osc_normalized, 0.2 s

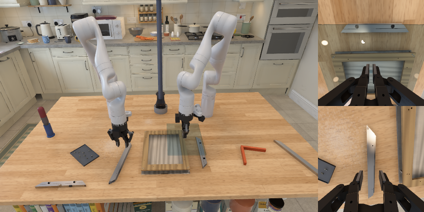R 464 -213 102, 0 0 -100, 20 98 0, 39. L 425 119 125, 0 0 -100, 100 -3 0, 7. Camera 1246 -21 798, -86 1 -52, 2 100 -2

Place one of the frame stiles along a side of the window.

[0.000, 0.000, 0.000, 0.000, 0.000, 0.000, 0.11, 0.030, -0.269, -0.021, -0.002, -0.007, 0.018, 1.00]
